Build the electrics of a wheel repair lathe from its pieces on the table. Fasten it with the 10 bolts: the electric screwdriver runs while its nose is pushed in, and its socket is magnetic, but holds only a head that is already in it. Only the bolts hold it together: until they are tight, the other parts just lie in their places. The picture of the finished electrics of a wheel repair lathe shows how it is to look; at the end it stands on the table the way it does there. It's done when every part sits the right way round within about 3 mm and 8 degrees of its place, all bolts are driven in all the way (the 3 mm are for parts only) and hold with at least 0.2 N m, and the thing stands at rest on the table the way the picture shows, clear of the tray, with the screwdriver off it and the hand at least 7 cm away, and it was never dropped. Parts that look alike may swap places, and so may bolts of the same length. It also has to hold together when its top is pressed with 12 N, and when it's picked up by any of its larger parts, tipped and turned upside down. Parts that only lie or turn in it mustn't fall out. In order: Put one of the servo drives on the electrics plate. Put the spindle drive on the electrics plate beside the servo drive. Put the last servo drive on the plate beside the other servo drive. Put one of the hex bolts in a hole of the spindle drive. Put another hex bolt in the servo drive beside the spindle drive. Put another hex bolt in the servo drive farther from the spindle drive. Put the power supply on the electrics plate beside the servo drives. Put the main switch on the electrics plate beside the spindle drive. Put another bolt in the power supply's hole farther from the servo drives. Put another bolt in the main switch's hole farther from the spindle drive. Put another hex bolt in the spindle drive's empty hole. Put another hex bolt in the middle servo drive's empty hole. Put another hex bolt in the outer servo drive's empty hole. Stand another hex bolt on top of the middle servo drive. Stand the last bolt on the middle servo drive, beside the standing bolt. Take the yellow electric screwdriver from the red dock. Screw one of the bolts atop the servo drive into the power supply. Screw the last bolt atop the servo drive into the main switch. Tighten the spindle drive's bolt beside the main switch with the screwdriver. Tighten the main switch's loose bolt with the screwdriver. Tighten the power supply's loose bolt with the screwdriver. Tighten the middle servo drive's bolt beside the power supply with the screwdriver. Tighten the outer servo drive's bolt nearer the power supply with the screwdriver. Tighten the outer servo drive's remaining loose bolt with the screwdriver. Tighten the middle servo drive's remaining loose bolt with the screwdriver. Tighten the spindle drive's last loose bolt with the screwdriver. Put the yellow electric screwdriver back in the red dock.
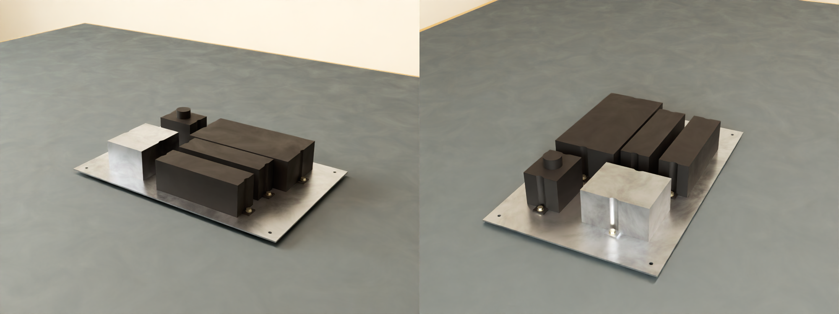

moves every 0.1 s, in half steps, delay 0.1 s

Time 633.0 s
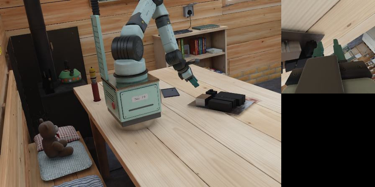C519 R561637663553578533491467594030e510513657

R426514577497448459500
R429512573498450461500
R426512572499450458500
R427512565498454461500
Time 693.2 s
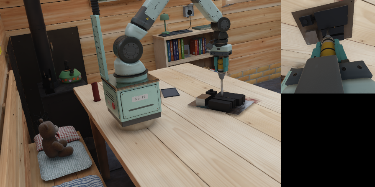C519 R588609620500600499574500433036e534493605

R499502498
R497496499
R497492499
R500490500
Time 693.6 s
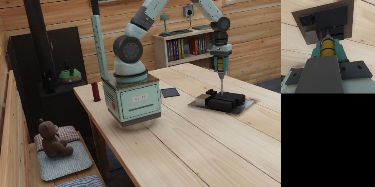C519 R588609620500600499574500433036e533492605

R502482499
R502478499
R494478501
R479478504501500502500
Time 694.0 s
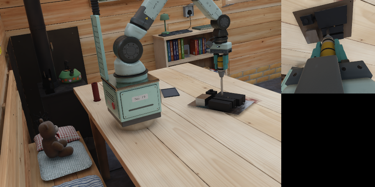C519 R588606620500600499574500433036e532491604

R462482505503500505500
R447490506506500508500
R450498507505500506500
R462506505504500504500
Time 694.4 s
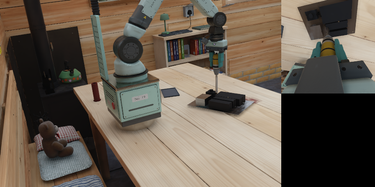C519 R581603621496600502574504433036e527487603

R479508504
R492502502
hold
R500498500
